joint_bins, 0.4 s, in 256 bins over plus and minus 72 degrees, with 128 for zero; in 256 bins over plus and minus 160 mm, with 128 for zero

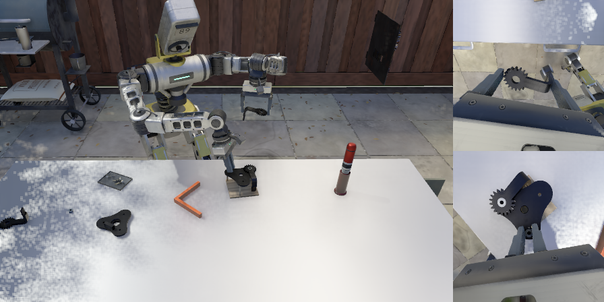R joints 83 12 -76 67 -104 84 14, 573 -16 844, 20 16 -97, 62 -78 0, 15. L joints 98 40 -72 97 -81 112 18, 439 182 974, -1 0 -100, -65 -76 1, 97. Torso joints 281. Base. Camera 1498 -578 1685, -70 41 -58, 50 86 1

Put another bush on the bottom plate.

127 128 127 128 127 127 128 0 128 128 128 128 128 128 128 202 128 128 128 128
